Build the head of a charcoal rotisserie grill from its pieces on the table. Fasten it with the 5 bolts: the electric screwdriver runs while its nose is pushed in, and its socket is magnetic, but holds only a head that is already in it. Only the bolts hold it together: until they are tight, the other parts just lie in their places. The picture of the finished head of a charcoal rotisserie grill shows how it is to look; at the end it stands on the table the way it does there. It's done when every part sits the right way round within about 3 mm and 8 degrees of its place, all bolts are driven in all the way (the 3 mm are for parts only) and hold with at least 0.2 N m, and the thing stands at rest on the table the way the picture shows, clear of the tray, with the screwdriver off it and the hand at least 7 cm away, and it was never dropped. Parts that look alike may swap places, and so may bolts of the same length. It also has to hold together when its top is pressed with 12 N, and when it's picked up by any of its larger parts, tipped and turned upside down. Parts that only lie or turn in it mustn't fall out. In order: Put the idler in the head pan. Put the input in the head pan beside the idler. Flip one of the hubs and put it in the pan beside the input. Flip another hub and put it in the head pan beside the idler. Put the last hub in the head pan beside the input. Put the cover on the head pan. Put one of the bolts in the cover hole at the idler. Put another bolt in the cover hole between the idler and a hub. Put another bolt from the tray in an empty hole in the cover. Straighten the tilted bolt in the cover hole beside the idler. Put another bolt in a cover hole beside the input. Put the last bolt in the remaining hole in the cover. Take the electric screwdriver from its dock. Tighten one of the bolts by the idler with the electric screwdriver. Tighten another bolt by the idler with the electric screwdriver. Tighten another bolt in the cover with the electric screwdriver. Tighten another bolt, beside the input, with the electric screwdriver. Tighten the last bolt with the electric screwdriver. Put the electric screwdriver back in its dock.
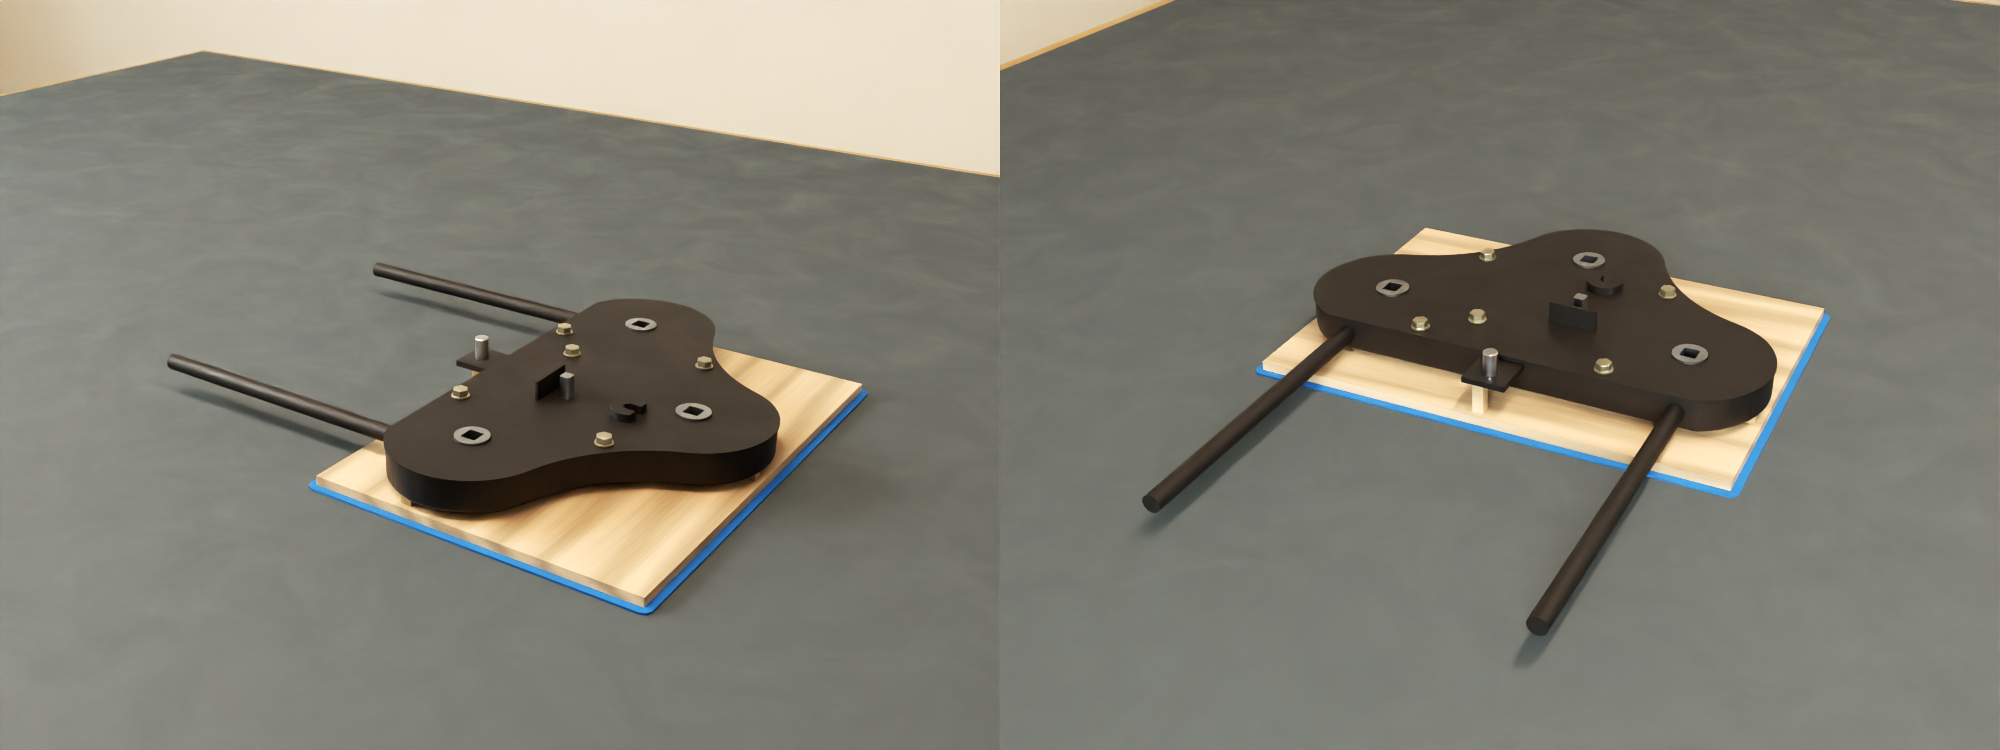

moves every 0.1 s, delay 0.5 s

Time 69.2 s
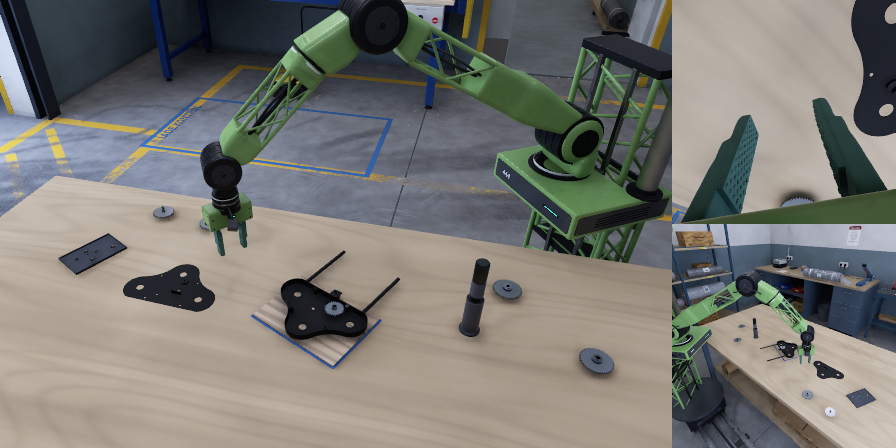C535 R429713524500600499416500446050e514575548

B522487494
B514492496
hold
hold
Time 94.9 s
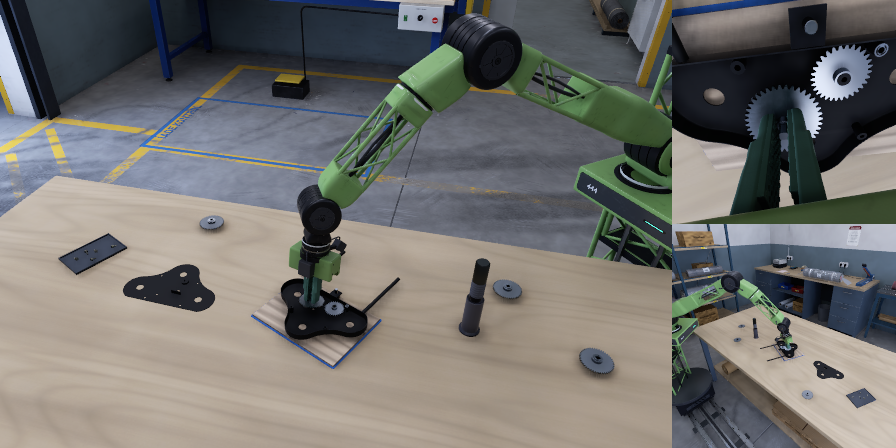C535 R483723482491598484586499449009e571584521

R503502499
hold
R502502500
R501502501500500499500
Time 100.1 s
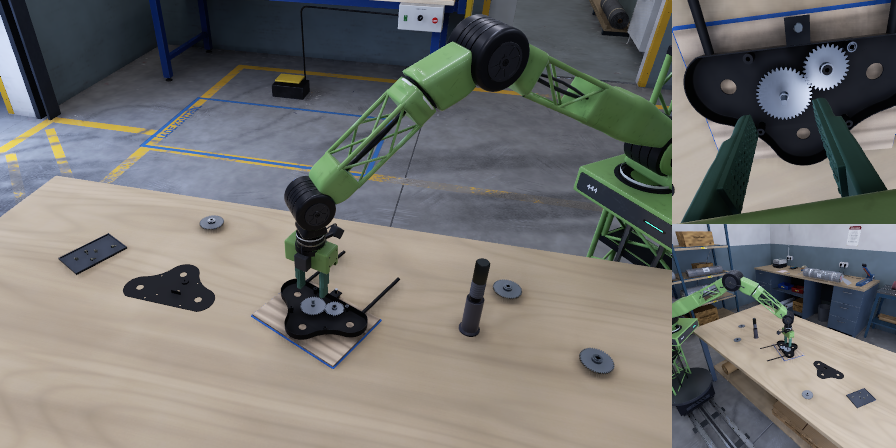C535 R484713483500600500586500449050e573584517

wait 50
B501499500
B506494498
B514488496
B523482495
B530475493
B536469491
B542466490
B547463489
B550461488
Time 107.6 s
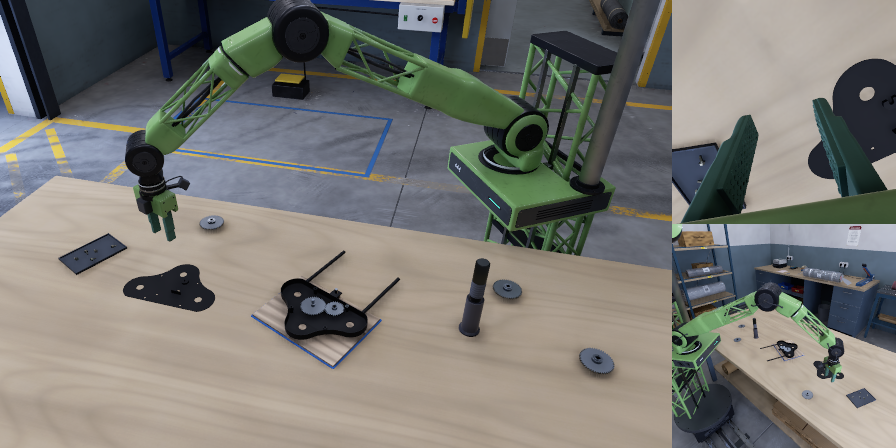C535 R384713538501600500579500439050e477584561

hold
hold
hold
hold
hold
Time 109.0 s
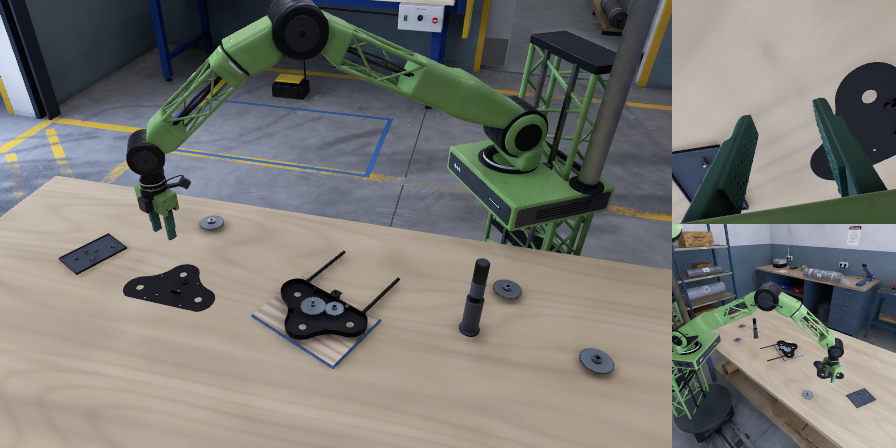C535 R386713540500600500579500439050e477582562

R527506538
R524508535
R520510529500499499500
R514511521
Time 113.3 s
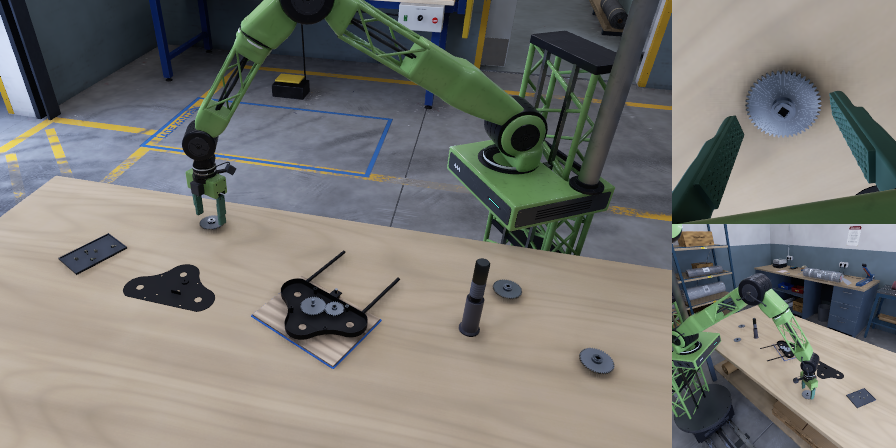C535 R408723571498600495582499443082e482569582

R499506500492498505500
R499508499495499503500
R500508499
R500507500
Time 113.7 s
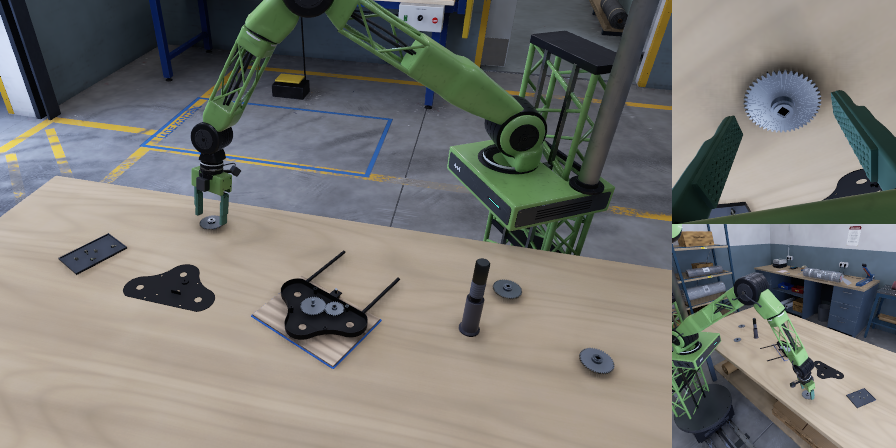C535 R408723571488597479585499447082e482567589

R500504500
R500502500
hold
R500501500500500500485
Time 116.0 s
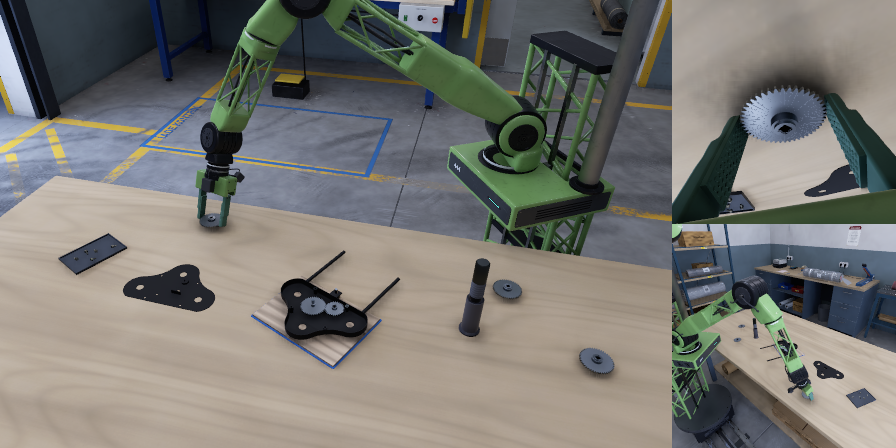C535 R408726571483594469587499450070e481569593

R503495505513500493500
R503495505513500493500
R504496506515500492500
R505496508521500489500
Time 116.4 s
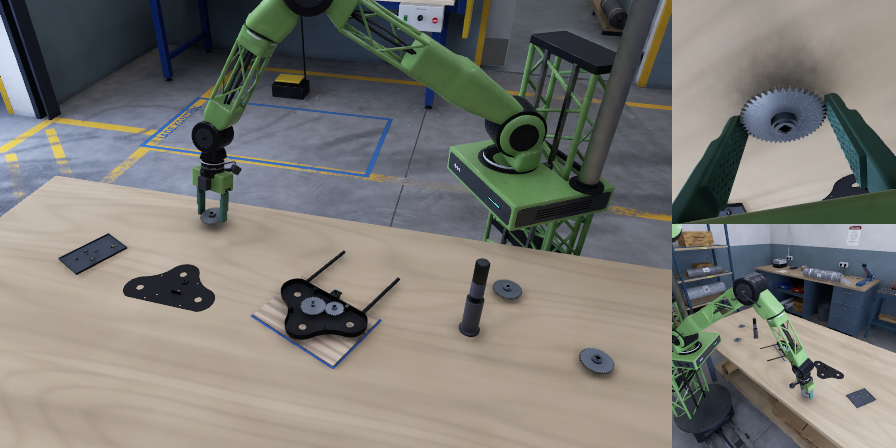C535 R409722572492599485587499450070e483567587

R506496510526500486500
R506496512529500484500
R507496513531500482500
R507497513532500482500
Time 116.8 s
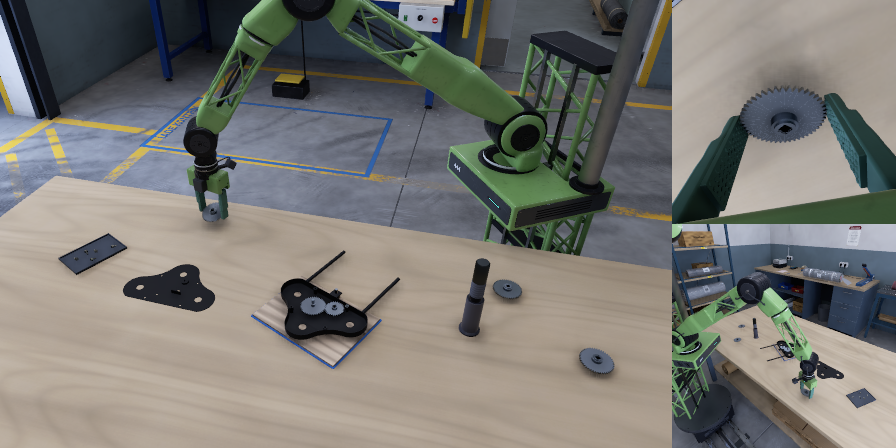C535 R410721574502600502587499450070e482568583

R507497513533500482500
R508498513533499482500
R507500511531499482500
R504501506524500486500
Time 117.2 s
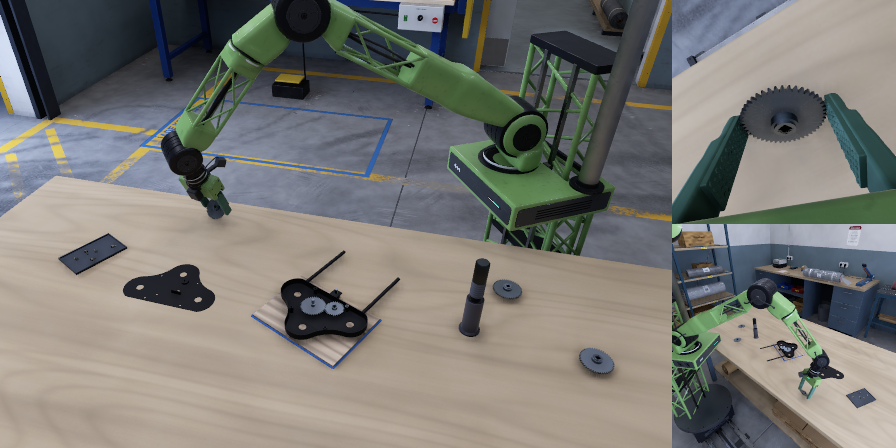C535 R414719580526586544586499450070e476581568

R501502500517500490500
R498503495509500495500
R495505490503500498500
R495504489
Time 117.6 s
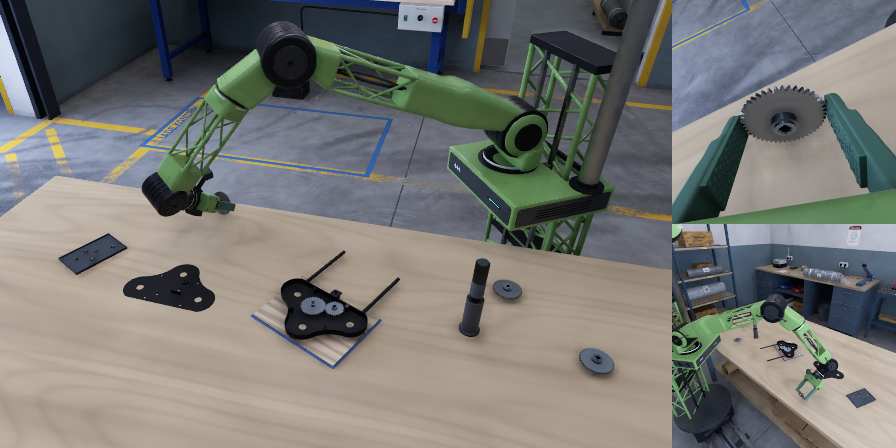C535 R417718586544548576587500450070e468605558

R495505489
R495505489499500501500
R494505489496500502500
R495507491489500506500
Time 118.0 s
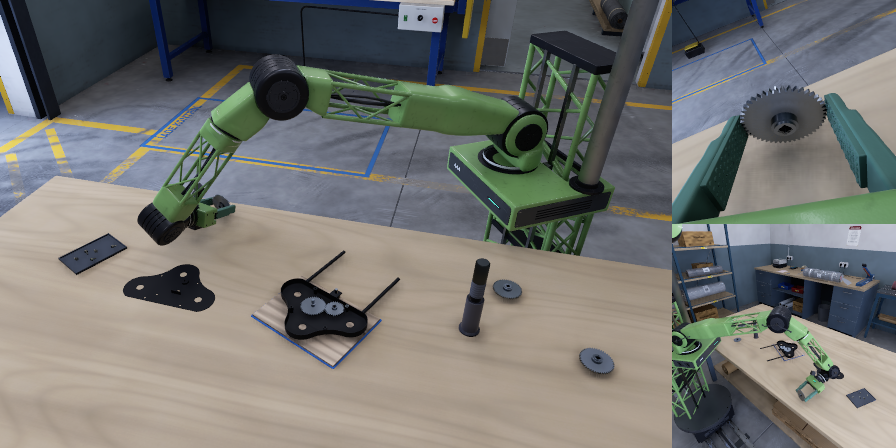C535 R416719585547532582587500450070e465616555

R496508493482500510500
R497507495476500513500
R496508494474500514500
R497506494473500515500
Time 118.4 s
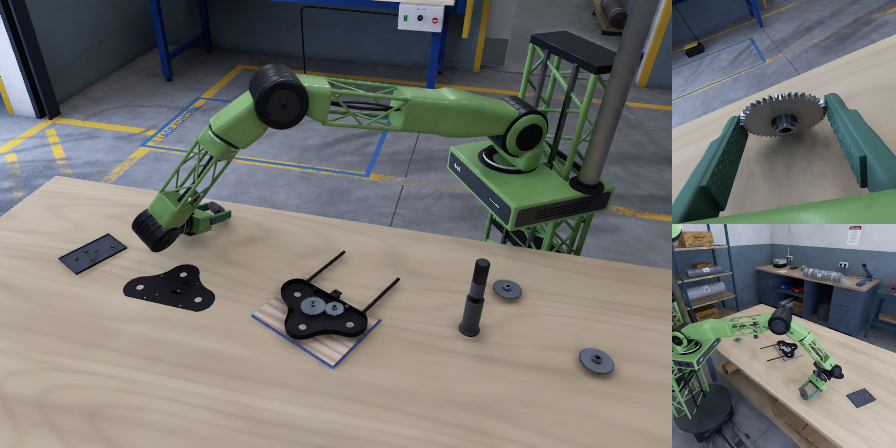C535 R413721580547533582586500450070e465621552

R497505494473500515500
R497503495473501515500
R497503495473501515500
R497502495473500515500
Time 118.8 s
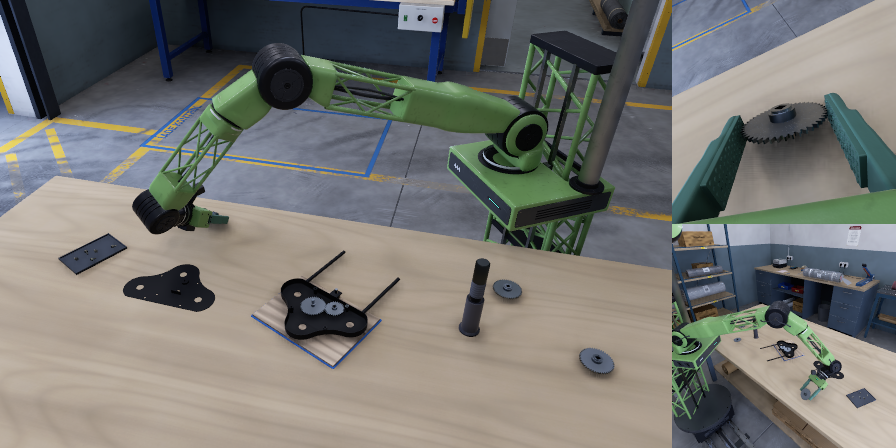C535 R411725576538565566587500450071e469604556

R497501495476500513500
R497501496483500509500
R498501498492500505500
R499501498499500501500
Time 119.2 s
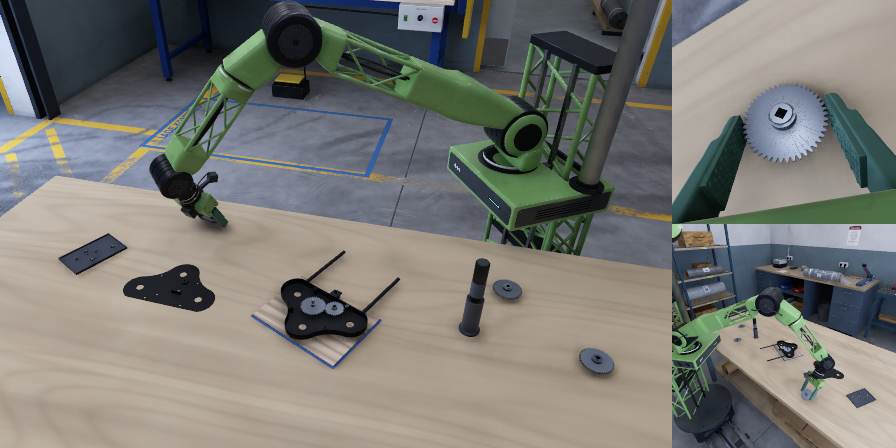C535 R410727574523589539586500450071e474589565

R500501498504500498500
R500502499505500497500
R500501500503500498500
R500500501502500499500
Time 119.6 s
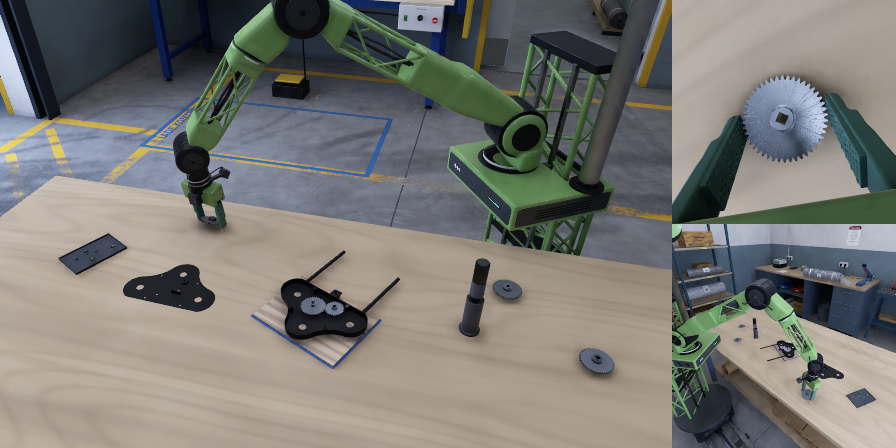C535 R409727572506599511586500450070e478575576

hold
hold
hold
hold
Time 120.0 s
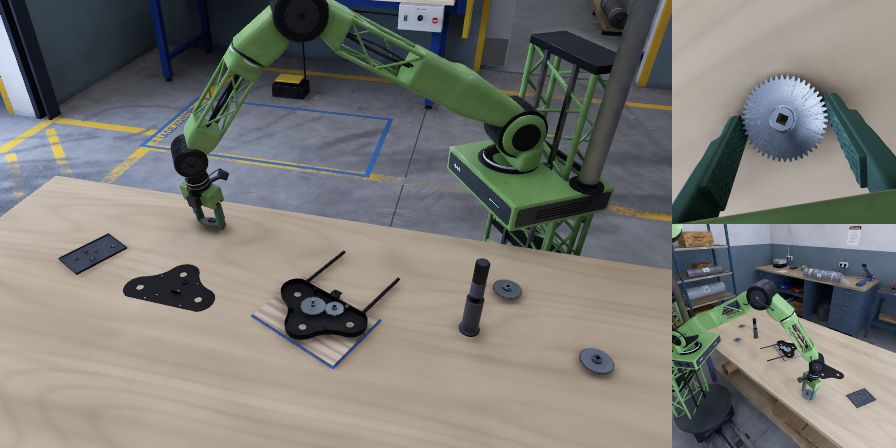C535 R409728571509598515586500450070e478577574

R500500500500500500514
R500500500500500500505
hold
R500499500
R500497500
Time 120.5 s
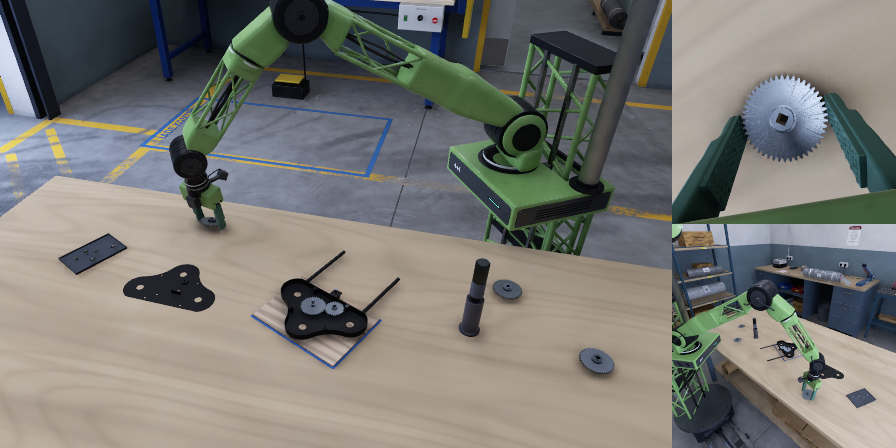C535 R409728572509598516586500450070e477578574

R500494500498500501500
R500492500496500502500
R500491499493500503500
R499492498490500505500
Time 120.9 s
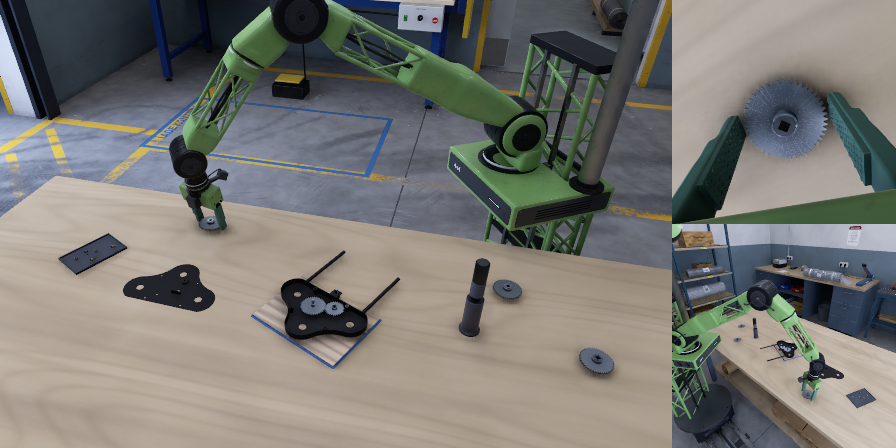C535 R409728572509598516586500450075e477578574

R499494500490500506500
R500496500493500504500
R499498500496500502500
hold
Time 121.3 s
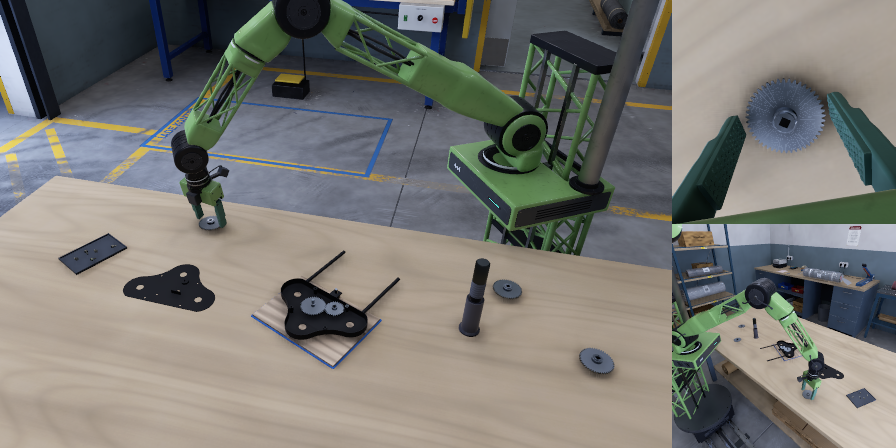C535 R409725571507599512586500450075e479575575

R500500500
hold
hold
hold
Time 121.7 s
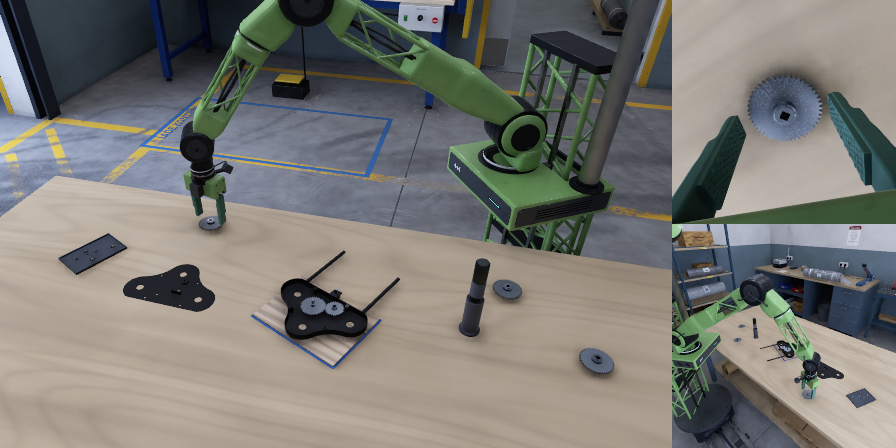C535 R408723571500600500586500450075e481570580

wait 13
R500500500500500500460
R500500500500503500460
R500501499500507500460
R500502498500514500500
R500502498500519500500
R500503499500520500500
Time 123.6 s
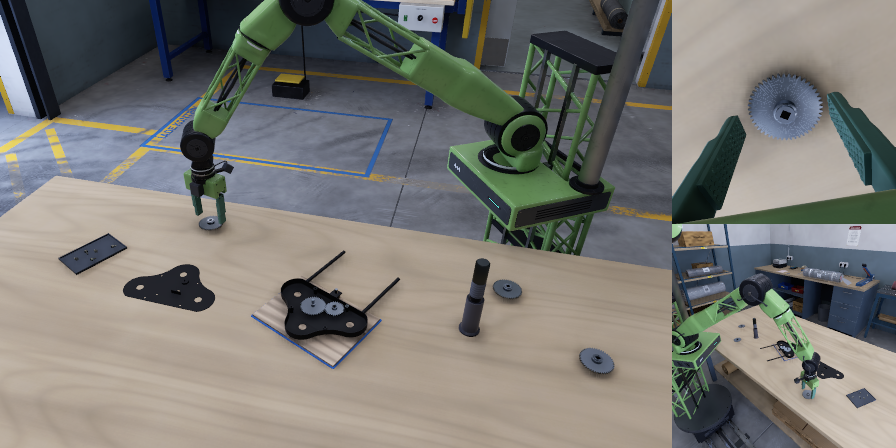C535 R408722571500600500587500450075e481570581

R499505499500518500463
R499508500500511500500
R500509500500505500500
R500508500500502500500
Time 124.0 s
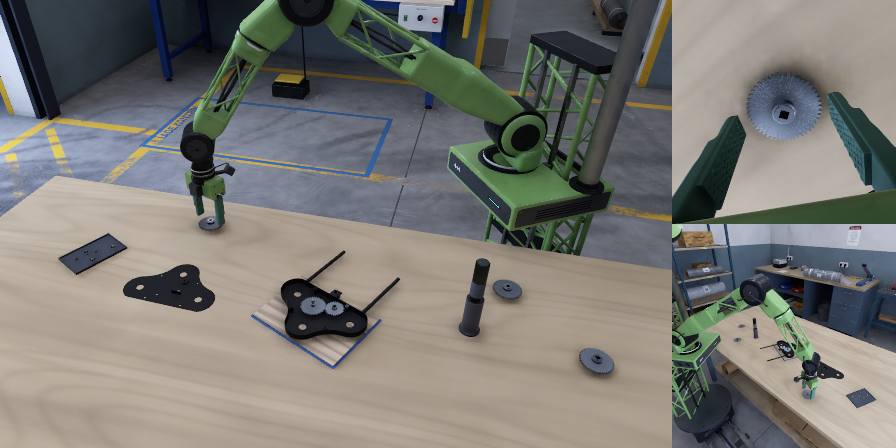C535 R408723571500600500577500437073e481570580

R500508500
R500506500
R500503500
R500502500
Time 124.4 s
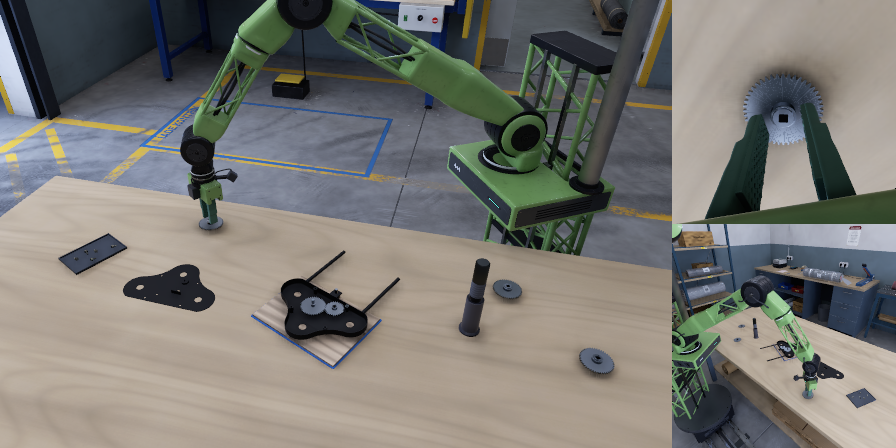C535 R408726571500600500561500421029e480572580

R500502500500500500490
R500502500500500500490
R500502500500500500488
hold
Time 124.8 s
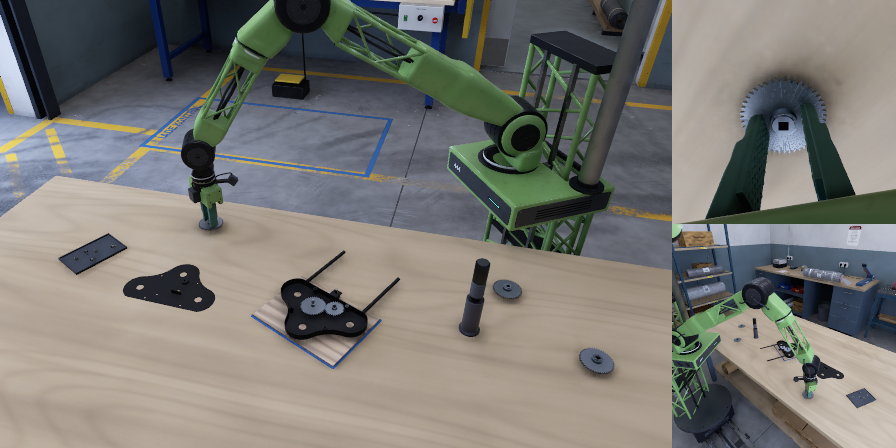C535 R408728571500600500561500421029e479574580

hold
R500501500500500500492
hold
hold
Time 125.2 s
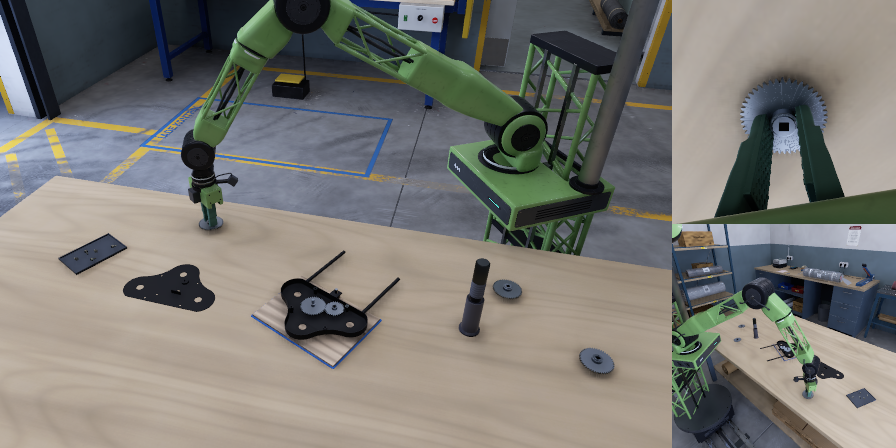C535 R408728571500600500561500421022e479574580

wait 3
R500500500
R500499500
R500495500
R500489500
R500483500
R500479499
R500477499
R500476500
R500482501
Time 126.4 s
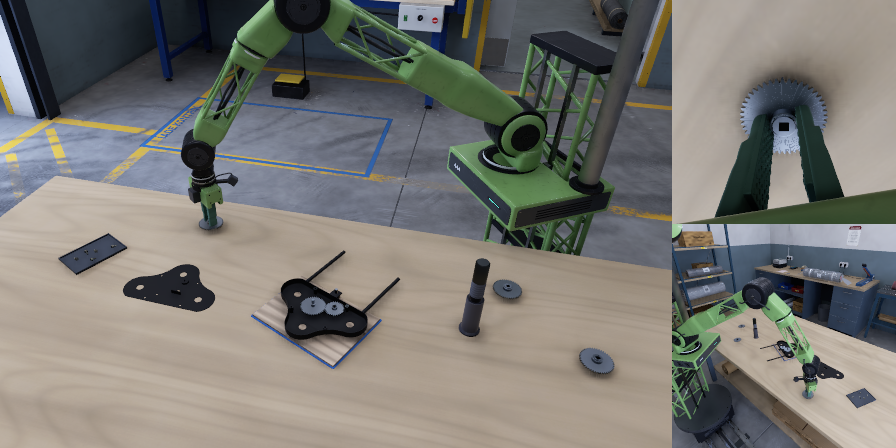C535 R408728571500600500561500421021e479573580

R500488500
R500494500
hold
hold
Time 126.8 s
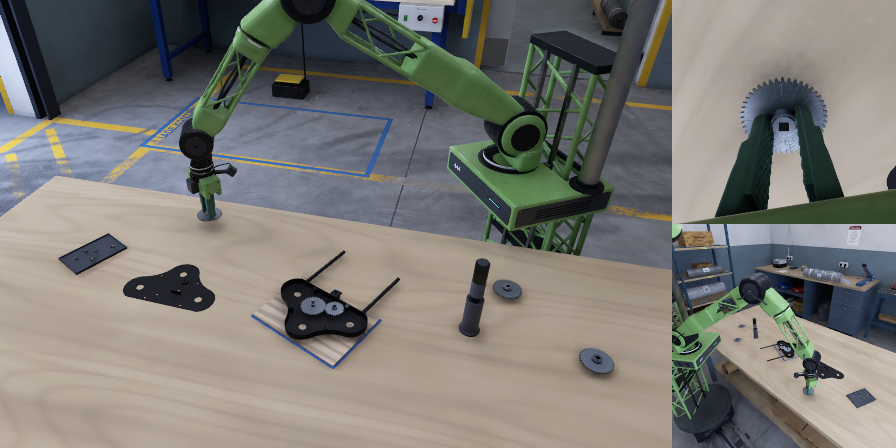C535 R408719570500600500561500421021e483568580

R500500500
hold
hold
hold
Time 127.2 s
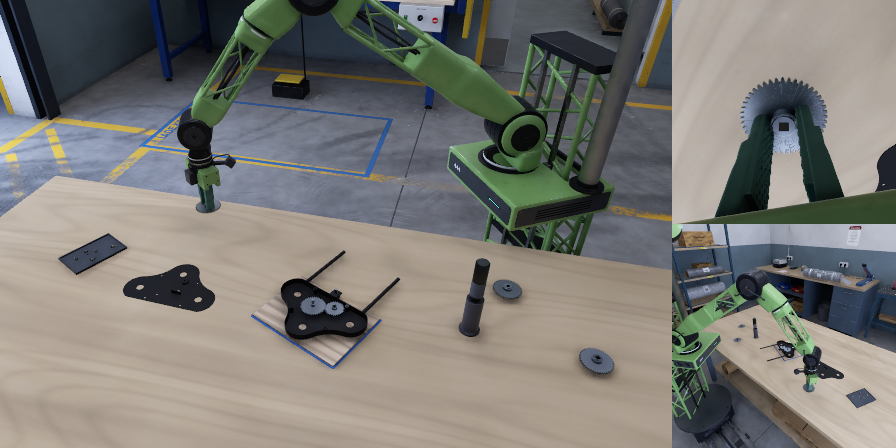C535 R408713570500600500561500421021e485564580

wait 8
B496502501
B489507503
B480514504
B471519506
B463524508
B458528510
B453532511
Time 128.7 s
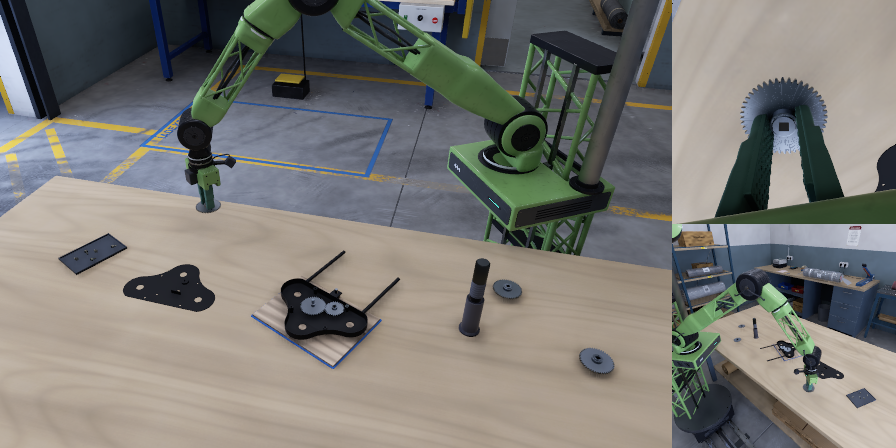C535 R408714570500600500561500421021e486564580

B450535512
B447537512
B446539512
B447540512
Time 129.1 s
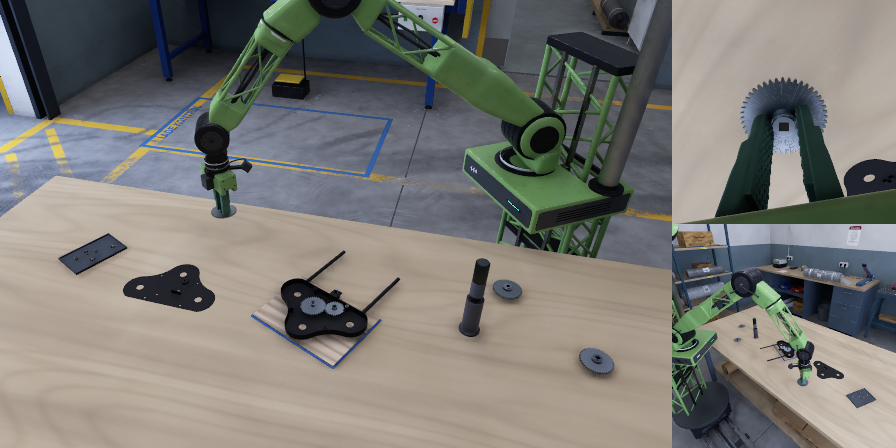C535 R423713562500600500562500422021e500564574

B448538513
B451536512
B456535510
B462531509
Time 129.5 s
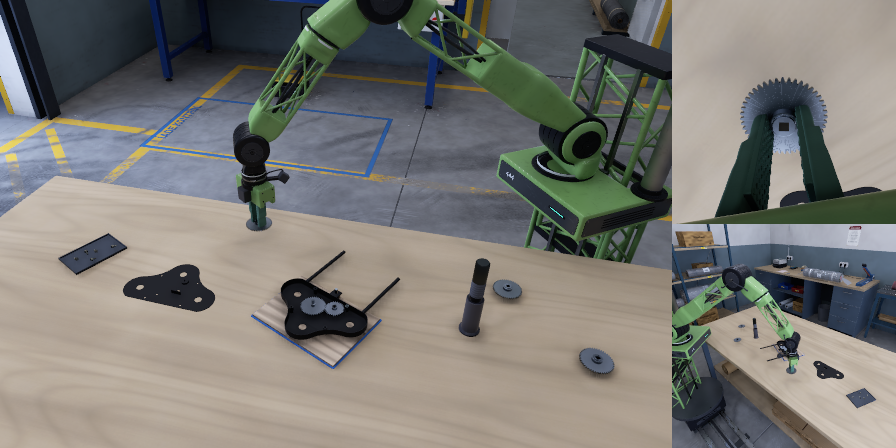C535 R454713545500600500566500425021e534564558

B467526508
B474521507
B482515505
B490508503
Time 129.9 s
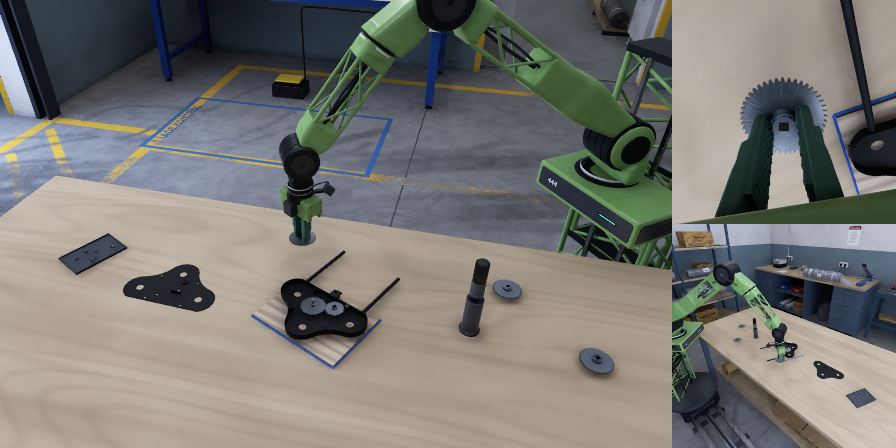C535 R480713531500600500568500427021e556564548

hold
hold
hold
hold
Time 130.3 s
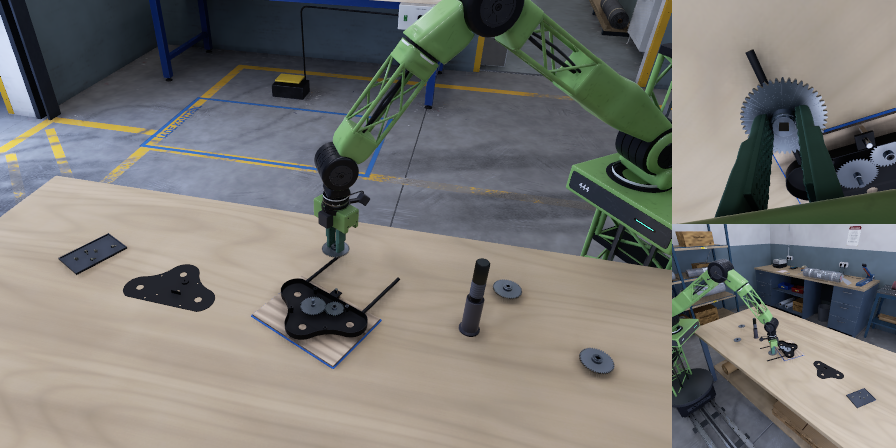C535 R500713520500600500570500428021e575564539

hold
hold
hold
hold
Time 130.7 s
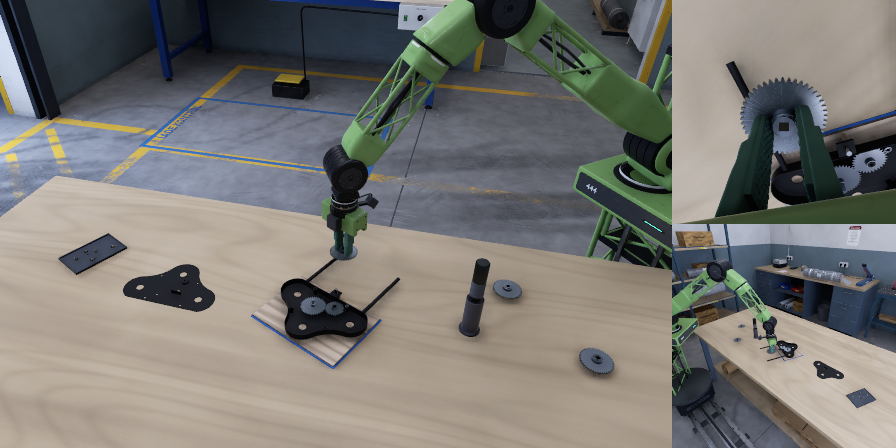C535 R503713518500600500570500429021e578564537

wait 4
R499500497500502500500
R497500494500504500500
R494500487500508500500
R491499480499512499500
R486499471498517499500
R483500465498521499500
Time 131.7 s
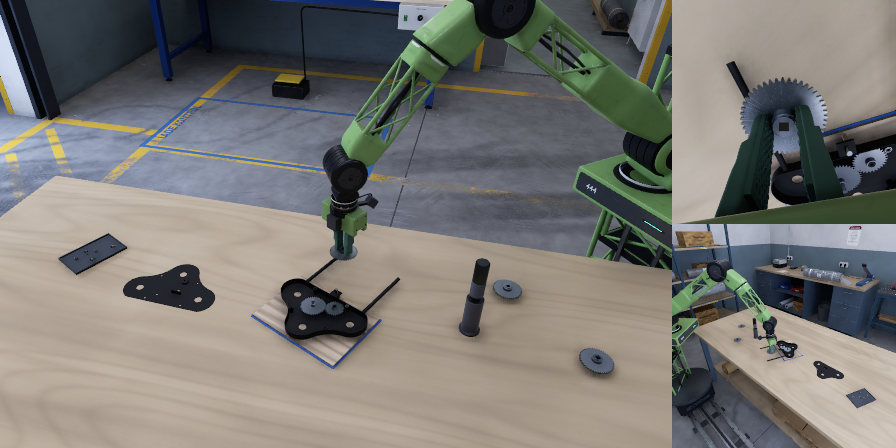C535 R503713518500600500570500429021e578564537

R482501461497523499500
R481500460496525499500
R479499458496525499500
R479500457495525499500
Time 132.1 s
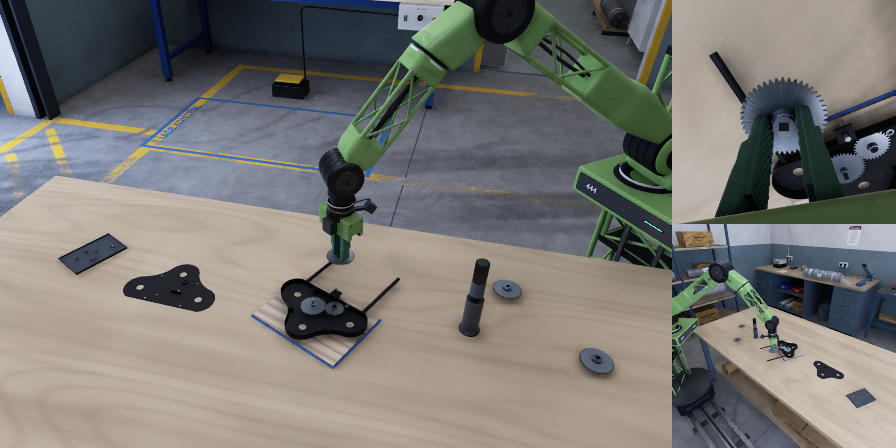C535 R501713512501600499561499421021e578567534

R479501458495525500500
R480503461495525500500
R482507465494523500500
R485511471494521501500
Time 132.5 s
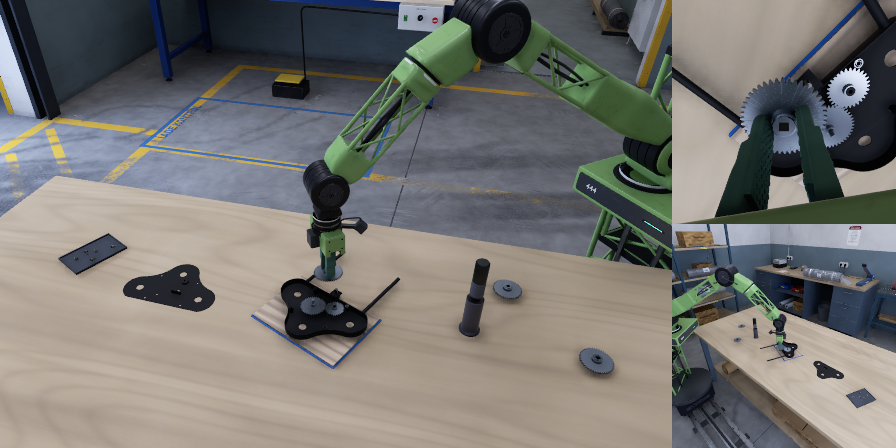C535 R492713496502600495530494405021e575574526

R489512479495518502500
R492514486497514502500
R496511493498509501500
R499507497498505500500
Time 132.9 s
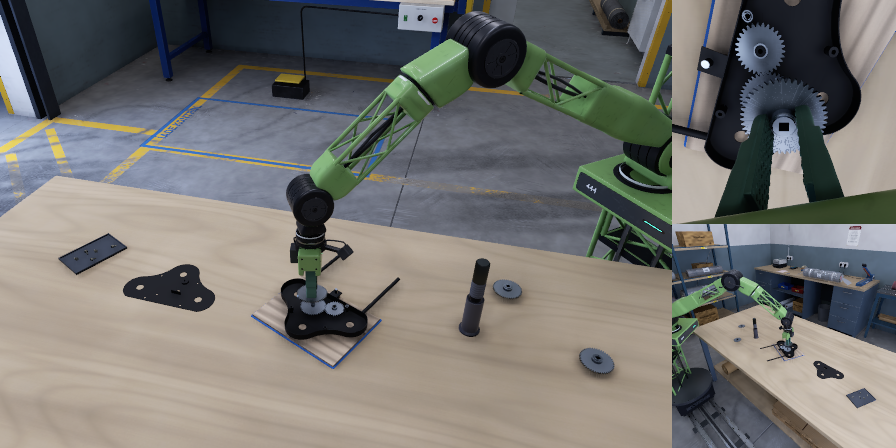C535 R482715476499599487487487402021e571587517

R500503500499503500500
hold
R500500500
hold
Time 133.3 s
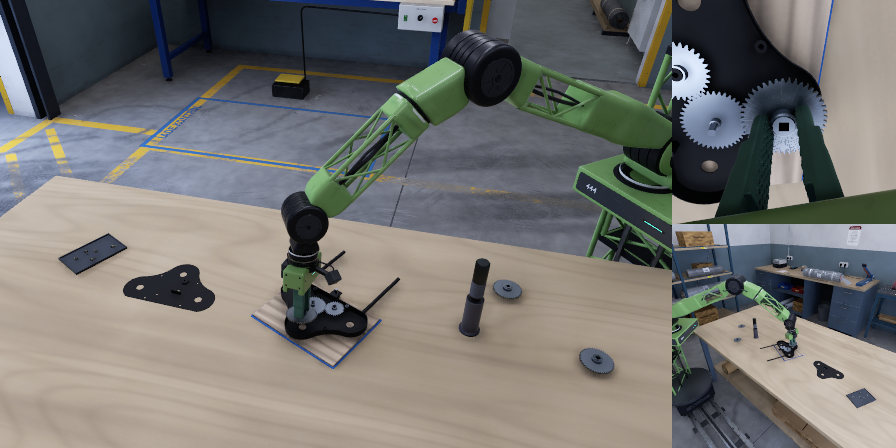C535 R478720468494598482464480409021e570592514

hold
hold
hold
hold
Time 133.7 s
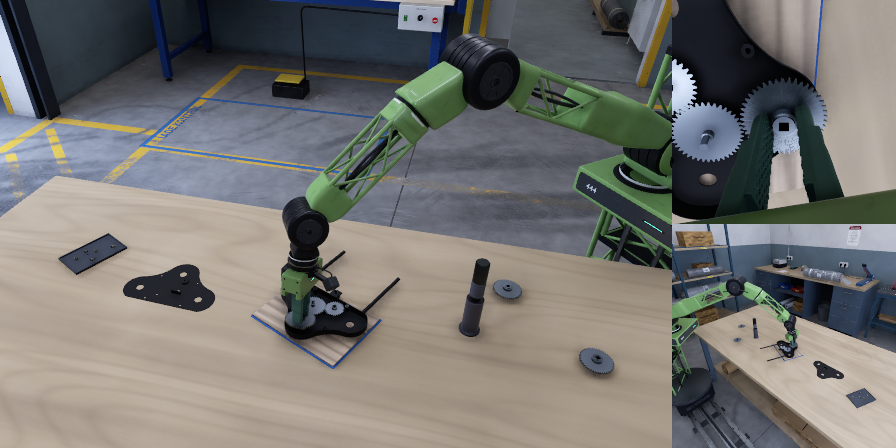C535 R478721467493598481460479411021e570592514

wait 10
R500502500
R500504501
R501506501
R502507500
R502506500
R502503502
hold
R501499502
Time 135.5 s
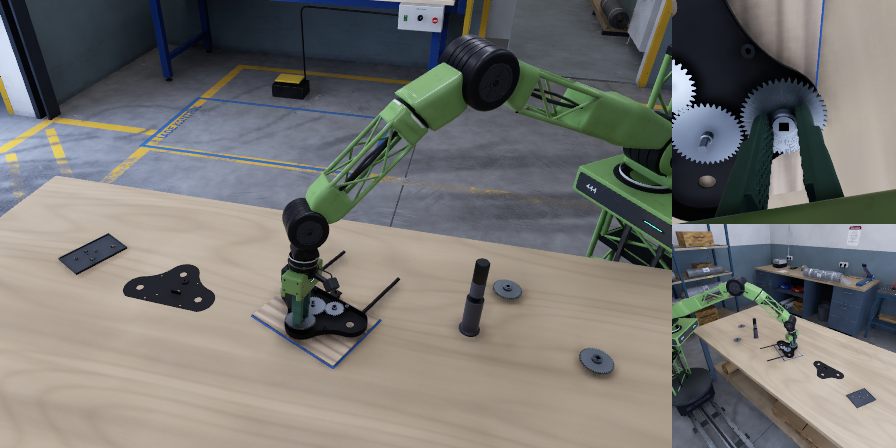C535 R478723467493598481460479410021e569593514

hold
hold
hold
hold
